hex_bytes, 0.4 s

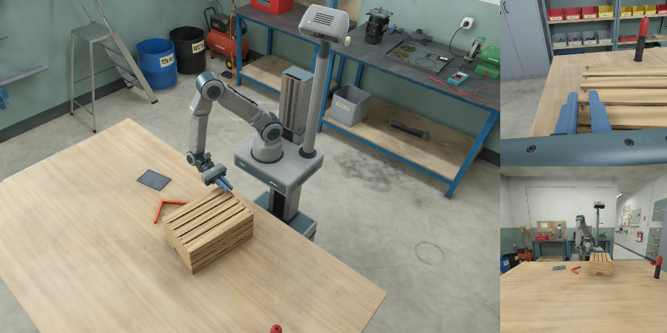R -73 1164 1106, 68 17 -71, -72 -4 -70, 13. Base. Camera 1351, 1 68 73, 100 -2 0

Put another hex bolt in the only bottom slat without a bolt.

80D9BF4438094B5852E1D800800800
